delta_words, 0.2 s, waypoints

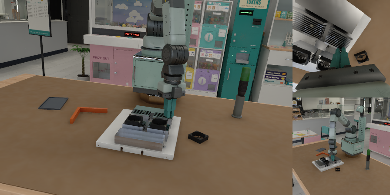R 110 347 828, 0 100 0, 90 0 44, 6. Camera 428, 2 33 94, 100 -7 0

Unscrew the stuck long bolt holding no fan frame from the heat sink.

R left 1 ccw 1 close 6
